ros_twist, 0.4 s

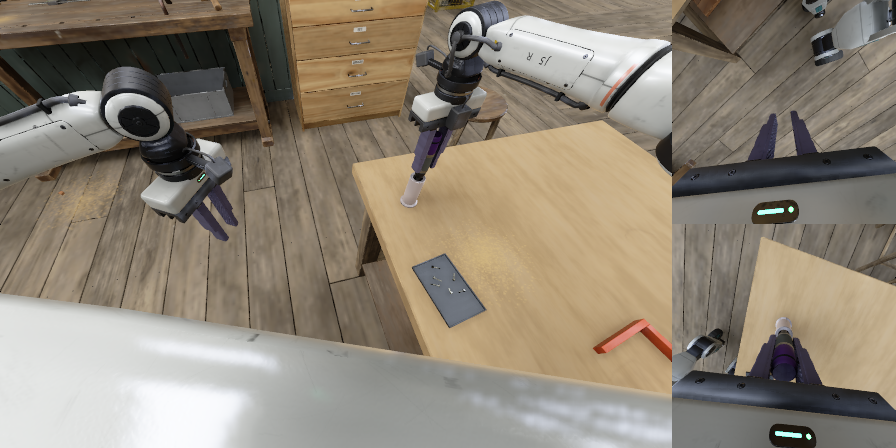R 599 -137 144, 0 -1 -100, 51 -86 1, 29. L 368 268 131, 0 0 -100, -98 17 0, 26. Base. Camera 140 10 545, 54 8 -84, 14 -99 0

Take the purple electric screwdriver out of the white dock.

right_twist: {linear: {x: -0.002, y: 0.001, z: 0.134}, angular: {x: 0.00, y: 0.00, z: 0.00}}
right_gripper: {position: 0.000}
left_twist: {linear: {x: 0.000, y: 0.000, z: 0.000}, angular: {x: 0.00, y: 0.00, z: 0.00}}
left_gripper: {position: 0.026}
cmd_vel: {linear: {x: 0.000, y: 0.000}, angular: {z: 0.000}}
